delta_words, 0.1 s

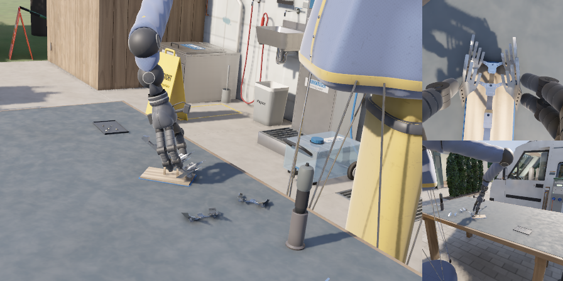R -52 586 1534, 36 93 -4, -19 3 -98, 85, tips 0 -58 176, 15 48 178, -15 51 178. Base. Camera 657, 3 32 95, 100 -8 0

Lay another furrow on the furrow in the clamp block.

R right 0 open 22t500492500i500515500m500512500 B500500500
